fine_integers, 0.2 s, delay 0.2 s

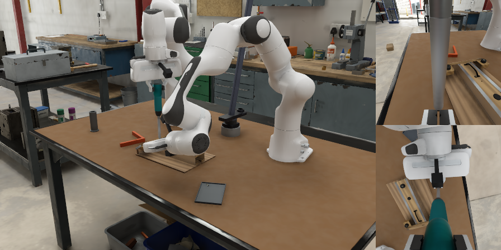R 560 79 363, 1 4 -100, 97 -26 0, 34. L 563 93 144, -19 -94 -29, -98 20 1, 3. Camera 1456 1135 686, -67 -67 -33, -70 71 -1
55959,7910,36257,-24714,-18992,-560,3410,56298,9297,14430,12556,-15234,9242,268

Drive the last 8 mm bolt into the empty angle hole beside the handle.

55959,7916,36350,-24715,-18994,-562,21,56293,9182,14981,12549,-15242,9240,543
